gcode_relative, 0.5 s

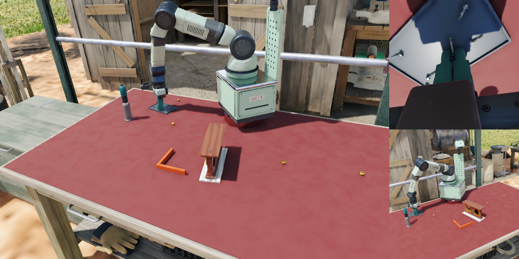R 379 -294 18, 5 1 -100, -8 100 0, 6. Camera 602 1270 760, -22 -84 -50, -95 29 -7

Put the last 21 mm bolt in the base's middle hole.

G91 G1 X11.3 Y21.9 Z52.0 A0.2 B-3.0 C5.5 S0.0
